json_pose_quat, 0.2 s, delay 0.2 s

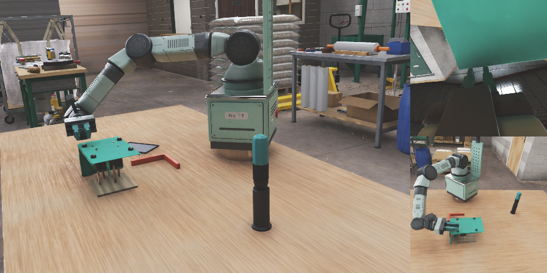R 428 357 160, -61 79 -6, -79 -61 2, 22. Camera -294 1335 479, 30 -91 -29, -95 -30 -5
{"arm": {"position": [0.428, 0.357, 0.160], "rotation": [0.296, -0.649, 0.327, 0.619], "gripper": 0.022}}

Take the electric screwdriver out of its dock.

{"arm": {"position": [0.388, 0.365, 0.190], "rotation": [0.220, -0.710, 0.269, 0.613], "gripper": 0.049}}
